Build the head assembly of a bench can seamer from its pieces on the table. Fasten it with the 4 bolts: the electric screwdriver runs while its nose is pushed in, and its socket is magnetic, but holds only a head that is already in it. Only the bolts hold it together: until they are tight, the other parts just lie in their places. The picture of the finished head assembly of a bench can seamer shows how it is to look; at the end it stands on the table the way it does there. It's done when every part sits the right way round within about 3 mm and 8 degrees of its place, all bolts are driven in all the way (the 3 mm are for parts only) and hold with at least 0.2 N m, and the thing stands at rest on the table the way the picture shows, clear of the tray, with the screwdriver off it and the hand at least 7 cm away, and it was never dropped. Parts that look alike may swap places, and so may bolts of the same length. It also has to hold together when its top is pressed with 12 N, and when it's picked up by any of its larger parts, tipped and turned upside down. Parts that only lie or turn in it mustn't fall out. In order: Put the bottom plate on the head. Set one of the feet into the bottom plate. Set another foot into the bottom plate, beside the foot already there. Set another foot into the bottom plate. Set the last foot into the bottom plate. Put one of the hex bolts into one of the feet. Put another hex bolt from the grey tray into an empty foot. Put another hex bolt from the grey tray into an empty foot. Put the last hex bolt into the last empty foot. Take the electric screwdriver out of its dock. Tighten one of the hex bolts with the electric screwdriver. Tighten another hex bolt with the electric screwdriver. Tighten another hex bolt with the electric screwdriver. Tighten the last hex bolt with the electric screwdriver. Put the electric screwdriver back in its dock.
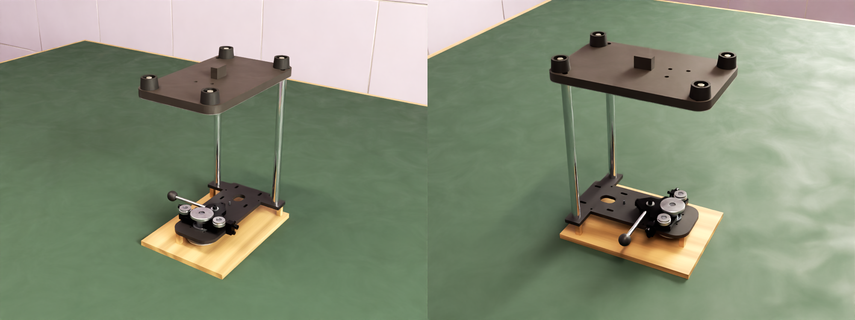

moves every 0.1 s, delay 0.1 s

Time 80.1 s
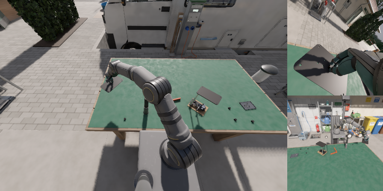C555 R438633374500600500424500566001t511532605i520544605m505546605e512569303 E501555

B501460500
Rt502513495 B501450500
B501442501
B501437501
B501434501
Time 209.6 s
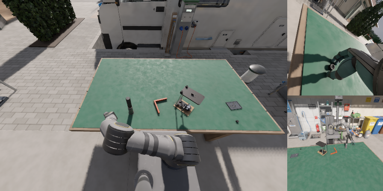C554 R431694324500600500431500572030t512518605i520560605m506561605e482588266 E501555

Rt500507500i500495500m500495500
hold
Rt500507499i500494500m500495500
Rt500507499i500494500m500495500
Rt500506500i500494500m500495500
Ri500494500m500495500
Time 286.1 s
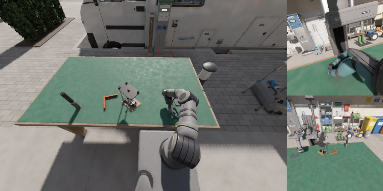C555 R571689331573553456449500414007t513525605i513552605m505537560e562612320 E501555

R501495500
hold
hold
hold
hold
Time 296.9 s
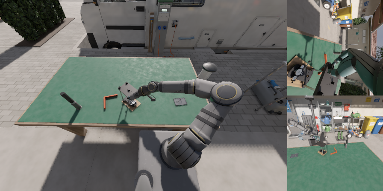C555 R478642344470581550413498451006t513525604i513552605m505537560e576572300 E501555

hold
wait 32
R500500501
R499500501
R497501501
R495502502
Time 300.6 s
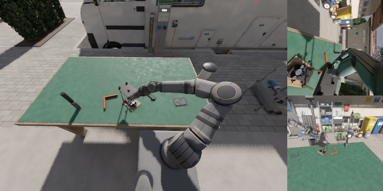C555 R478642345470581550413498451007t513525605i513552605m505537560e576572300 E501555

R494503502
R494504502
R496504501500501499500
hold
Rt500503499
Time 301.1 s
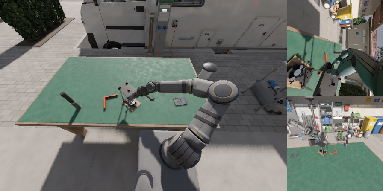C555 R476646348471581550412498453007t513525605i513552605m505537560e574575303 E501555

R500500500500500500500
hold
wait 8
Rt500501500i500499500
Rt500499500i500501500
hold
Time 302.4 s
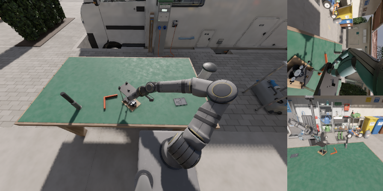C555 R475644345471581550413498452006t513525604i513552606m505537560e573572302 E501555

Rt500498500i500502500
Rt500497500i500503500
Rt500496500i500504500
Rt500495500i500506500m500500501
Rm500500502
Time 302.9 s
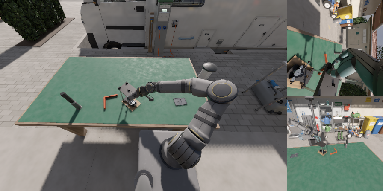C555 R476646348471581551412498453011t513522604i513555606m505537560e573574303 E501555

Rt500498500
hold
Rm500500501
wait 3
R501499500
R501498500
R502494498
R504490497
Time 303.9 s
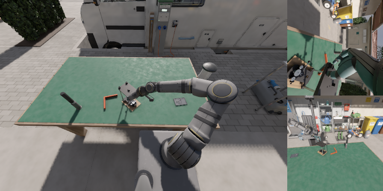C555 R476646348471581551412498453017t513519604i513560606m505537562e573574303 E501555

R505486495
R506483494
R506483494
R506485495
R505489496
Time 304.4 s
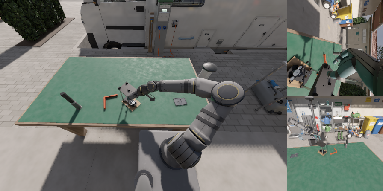C555 R477639343471581550413498452017t513519604i513560606m505537562e575569298 E501555

hold
hold
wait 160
Ri500501500
Rt500493501i499508501
Rt500483501i499518501
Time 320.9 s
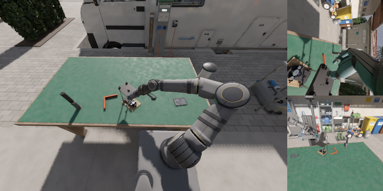C555 R478636342470581550413498451017t513519604i513560606m505537562e576568296 E501555

Rt500476500i500523500
Rt501477498i501521497
Rt500485497i501513497
hold
hold
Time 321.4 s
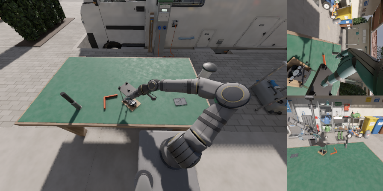C555 R478636342470581550413498451056t513493604i513587605m505537562e576568296 E501555

Rt500498500
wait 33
R500498501
R500496501
R504495501499501500500
R511496501498503500500t500504501i500496501
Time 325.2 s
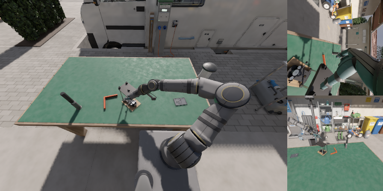C555 R478636342470581550413498451061t513489603i513589604m505537562e576568296 E501555

R522501501497506499500t500510500i500490498
R533507502496509498500t500513495i500484490
R544514503494513498500t500514489i500486487
R554521504492515498500t500512487i500489489
R559524504491517498500t500511491i500490495
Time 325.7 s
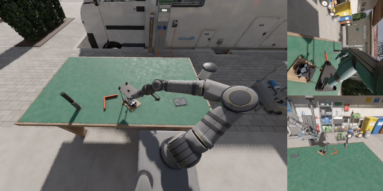C555 R487639345477584549408498461039t513503600i513572597m505537562e580570292 E501555

R562526503491518498500t501511495i501490498
R562526503491518498500t501510498i501489500
R561526502491518499500t501511499i501488500
R562526503491518499500t501509500i502489500
R562527502490518499500i501495500
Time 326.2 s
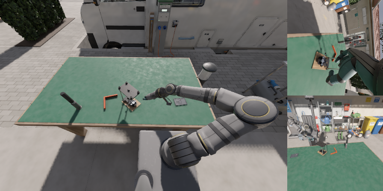C555 R510647344488590543402496482016t514518591i514557592m505537562e589569280 E501555

R562527504490518500500t501505500i501496500
R561527506490518500500t500506500i500498500
R559528511491517501500t499497499i500497499
R557528516491517501500t500502497i501492496m500500498
R555528522491517502500t501508495i502488493m500500497
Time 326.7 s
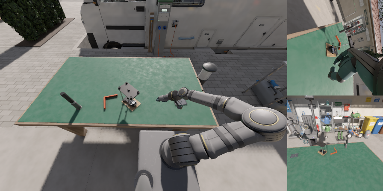C555 R534657346497594533400495506003t515527591i515549592m505537562e594574273 E501555

R554527527491518502500t502512494i503487492
R554527531491518502500t501510496i501492496m500500497
R554527533491518502500t499496503i498508505m500499500
R554527534492518503500t499498502m500500503
R554527534492518504500t500498503
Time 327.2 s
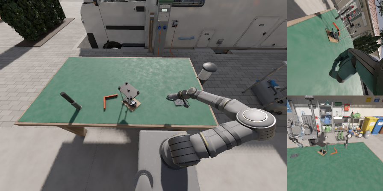C555 R555668356500598521405494530000t515532588i517541588m505537559e597582277 E501555

R554527534492518504500
R554528533492518504500
R553529532493517504500
R552530531494517505500
R547528527495515504500
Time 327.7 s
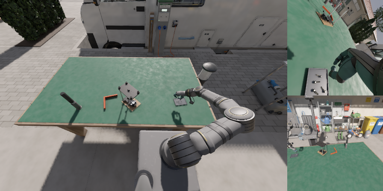C555 R576679369498599510415493552000t515530591i516549592m505537562e598594286 E501555

R540526522496513504500
R529521516497509502500
R518516510498506501500
R509510505
R504505502
